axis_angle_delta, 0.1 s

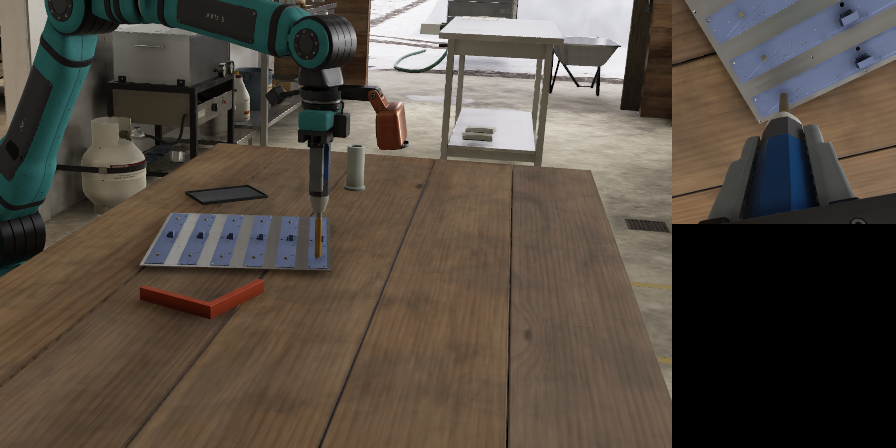R 744 -502 144, 1 0 -100, 26 97 0, 31. Base. Camera 712 -1942 502, 4 96 -29, 100 -3 3

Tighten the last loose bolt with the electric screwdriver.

position: -0.1 0.1 -0.4; rotation: 0.28 0.96 0.09 0.1; gripper: 0.0
base: 0.0 0.0 0.0
